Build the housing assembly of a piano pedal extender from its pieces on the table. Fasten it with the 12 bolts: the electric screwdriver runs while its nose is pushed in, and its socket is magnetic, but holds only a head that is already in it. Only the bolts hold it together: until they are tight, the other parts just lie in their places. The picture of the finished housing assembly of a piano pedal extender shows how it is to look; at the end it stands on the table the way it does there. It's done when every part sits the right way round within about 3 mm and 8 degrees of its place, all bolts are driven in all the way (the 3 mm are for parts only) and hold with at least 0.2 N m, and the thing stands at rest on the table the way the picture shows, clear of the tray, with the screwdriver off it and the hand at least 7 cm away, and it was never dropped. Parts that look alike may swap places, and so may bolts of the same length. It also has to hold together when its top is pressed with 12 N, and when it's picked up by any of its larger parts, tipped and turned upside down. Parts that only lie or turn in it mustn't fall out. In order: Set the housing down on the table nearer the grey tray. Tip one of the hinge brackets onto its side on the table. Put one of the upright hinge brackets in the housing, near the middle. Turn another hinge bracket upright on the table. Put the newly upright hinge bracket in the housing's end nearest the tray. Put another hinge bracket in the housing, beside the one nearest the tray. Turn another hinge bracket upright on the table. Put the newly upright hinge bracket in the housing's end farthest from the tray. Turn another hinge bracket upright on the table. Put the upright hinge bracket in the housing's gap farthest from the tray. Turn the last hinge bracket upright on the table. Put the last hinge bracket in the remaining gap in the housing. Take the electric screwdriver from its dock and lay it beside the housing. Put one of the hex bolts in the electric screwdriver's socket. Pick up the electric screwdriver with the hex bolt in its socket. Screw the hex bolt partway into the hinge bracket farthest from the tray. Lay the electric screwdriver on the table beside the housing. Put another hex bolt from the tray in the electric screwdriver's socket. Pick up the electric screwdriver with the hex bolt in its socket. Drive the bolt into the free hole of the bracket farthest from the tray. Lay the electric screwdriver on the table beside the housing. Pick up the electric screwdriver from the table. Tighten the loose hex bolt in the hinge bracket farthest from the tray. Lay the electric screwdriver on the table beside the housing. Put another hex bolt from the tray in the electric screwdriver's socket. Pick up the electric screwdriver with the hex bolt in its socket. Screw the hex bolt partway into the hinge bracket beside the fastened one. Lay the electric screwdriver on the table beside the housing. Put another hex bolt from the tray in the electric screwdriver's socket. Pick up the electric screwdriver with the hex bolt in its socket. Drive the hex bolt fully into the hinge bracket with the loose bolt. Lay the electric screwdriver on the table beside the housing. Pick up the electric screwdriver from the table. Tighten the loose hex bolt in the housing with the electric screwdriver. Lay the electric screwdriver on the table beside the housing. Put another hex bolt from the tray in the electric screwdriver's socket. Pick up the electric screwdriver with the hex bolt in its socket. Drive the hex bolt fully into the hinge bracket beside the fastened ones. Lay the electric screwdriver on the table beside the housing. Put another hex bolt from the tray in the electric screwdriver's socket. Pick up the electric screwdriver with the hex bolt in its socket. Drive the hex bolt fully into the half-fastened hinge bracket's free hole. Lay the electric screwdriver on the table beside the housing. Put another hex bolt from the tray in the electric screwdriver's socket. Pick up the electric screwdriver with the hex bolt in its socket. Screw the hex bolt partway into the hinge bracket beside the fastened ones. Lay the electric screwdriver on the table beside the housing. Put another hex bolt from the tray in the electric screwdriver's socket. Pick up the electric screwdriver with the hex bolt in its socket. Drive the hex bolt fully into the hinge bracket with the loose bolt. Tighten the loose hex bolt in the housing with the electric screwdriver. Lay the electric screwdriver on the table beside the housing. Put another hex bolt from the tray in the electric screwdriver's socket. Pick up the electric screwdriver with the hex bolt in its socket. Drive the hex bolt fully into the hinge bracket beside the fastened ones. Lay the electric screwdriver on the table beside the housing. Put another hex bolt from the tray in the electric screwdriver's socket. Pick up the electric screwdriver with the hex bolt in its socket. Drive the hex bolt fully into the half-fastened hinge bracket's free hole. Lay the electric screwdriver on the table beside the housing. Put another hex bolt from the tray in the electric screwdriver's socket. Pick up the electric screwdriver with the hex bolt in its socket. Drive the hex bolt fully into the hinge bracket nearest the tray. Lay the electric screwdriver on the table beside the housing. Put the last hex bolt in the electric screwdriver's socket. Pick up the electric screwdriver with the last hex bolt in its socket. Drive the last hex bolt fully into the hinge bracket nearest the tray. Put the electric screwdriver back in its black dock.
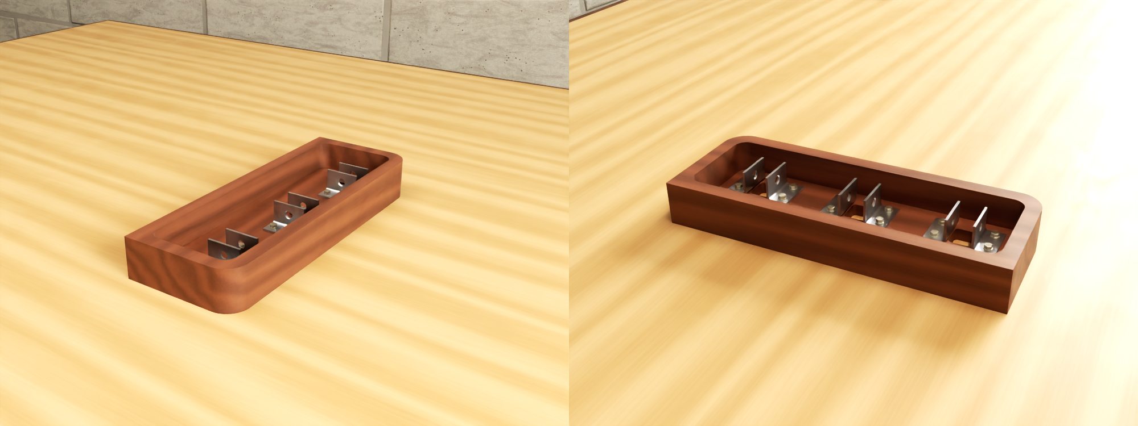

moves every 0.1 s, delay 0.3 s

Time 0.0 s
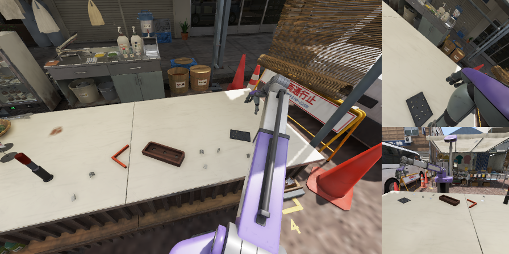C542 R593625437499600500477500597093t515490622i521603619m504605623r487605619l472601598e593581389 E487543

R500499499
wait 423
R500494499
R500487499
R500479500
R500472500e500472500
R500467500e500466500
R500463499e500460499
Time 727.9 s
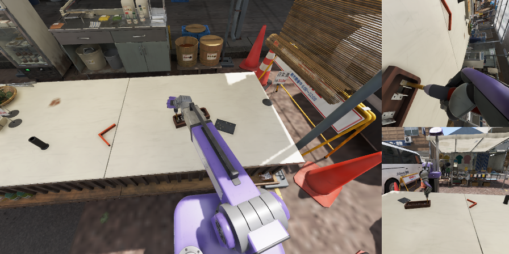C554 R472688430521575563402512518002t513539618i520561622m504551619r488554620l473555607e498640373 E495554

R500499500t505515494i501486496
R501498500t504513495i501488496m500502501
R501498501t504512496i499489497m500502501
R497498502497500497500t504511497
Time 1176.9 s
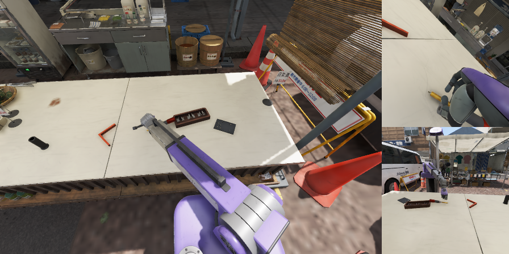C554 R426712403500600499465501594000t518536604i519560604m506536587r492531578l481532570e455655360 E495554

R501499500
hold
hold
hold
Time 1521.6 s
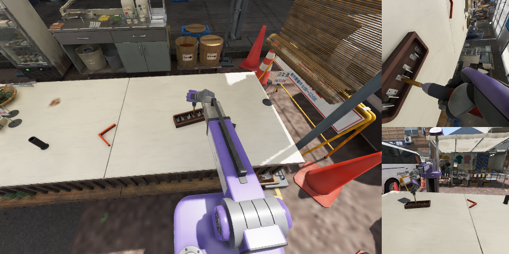C554 R504681439522570568403511521006t516536620i521559622m504556622r488555620l473556607e523636377 E495554

R501506499
R501503499
R501502499
hold
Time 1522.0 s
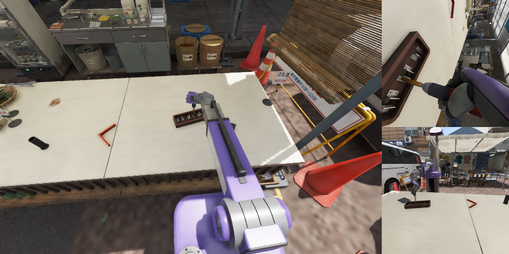C554 R504683439523568569403510521006t516537620i521559622m504556622r488555620l473556607e523639375 E495554

hold
hold
hold
hold
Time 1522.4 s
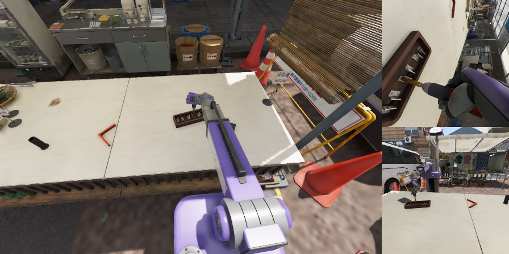C554 R504685439523568569403510521006t516537620i521559622m504556622r488555620l473556607e523640376 E495554

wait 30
R501499500
hold
R502499500
R501499499
R501499499
R500500499
hold
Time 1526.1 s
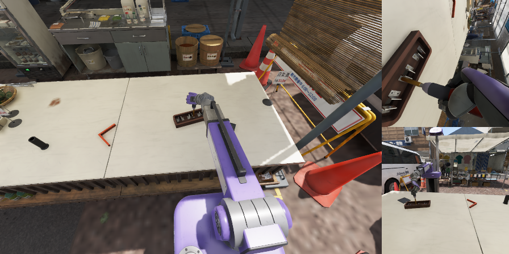C554 R504685439523568569403510521006t516537620i521559622m504556622r488555620l473556607e523640376 E495554

R501499499
hold
hold
hold
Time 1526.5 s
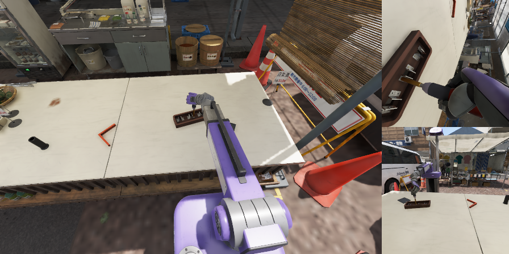C554 R504685439523568569403510521006t516537620i521559622m504556622r488555620l473556607e523641376 E495554

hold
hold
hold
hold
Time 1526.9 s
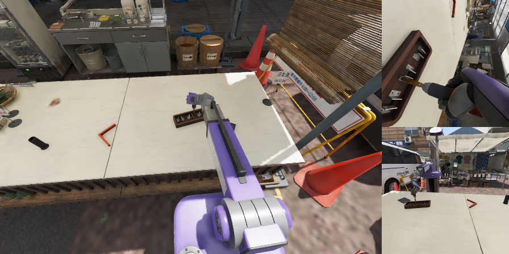C554 R504685439523568569403510521006t516537620i521559622m504556622r488555620l473556607e523641376 E495554

hold
hold
hold
hold
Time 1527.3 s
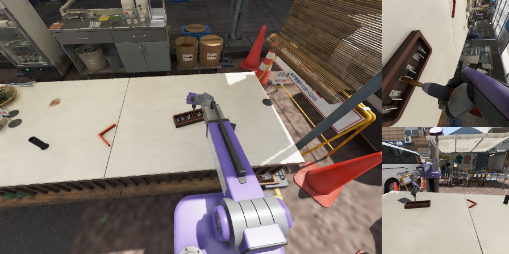C554 R504685439523568569403510521006t516537620i521559622m504556622r488555620l473556607e523641376 E495554

hold
hold
hold
hold
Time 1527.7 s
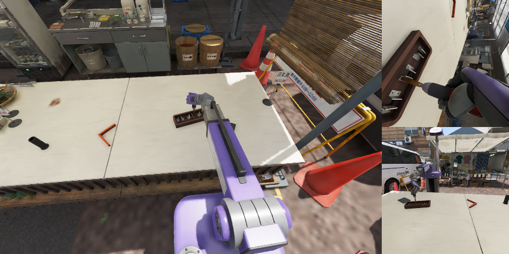C554 R504685439523568569403510521006t516537620i521559622m504556622r488555620l473556607e523641376 E495554

hold
hold
hold
hold
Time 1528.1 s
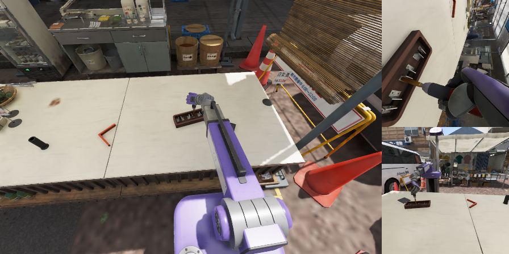C554 R504685439523568569403510521006t516537620i521559622m504556622r488555620l473556607e523641376 E495554

hold
hold
Rt500509497
hold
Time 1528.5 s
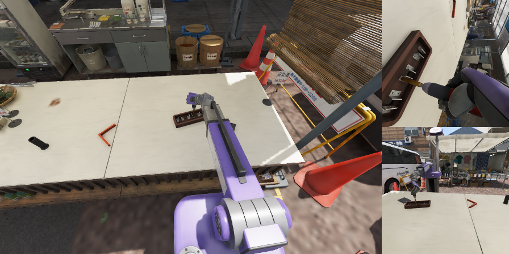C554 R504685439523568569403510521006t516537620i521559622m504556622r488555620l473556607e523641376 E495554

hold
hold
hold
hold
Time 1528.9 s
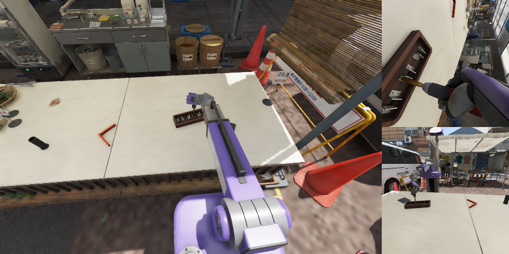C554 R504685439523568569403510521006t516537620i521559622m504556622r488555620l473556607e523641376 E495554

hold
hold
hold
hold
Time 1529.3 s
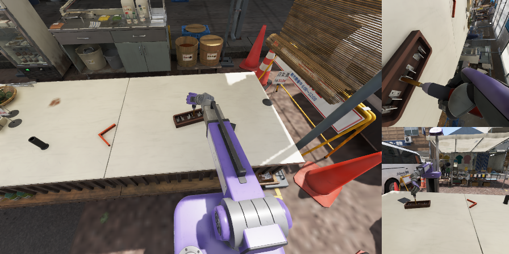C554 R504685439523568569403510521006t516537620i521559622m504556622r488555620l473556607e523641376 E495554

hold
hold
hold
hold
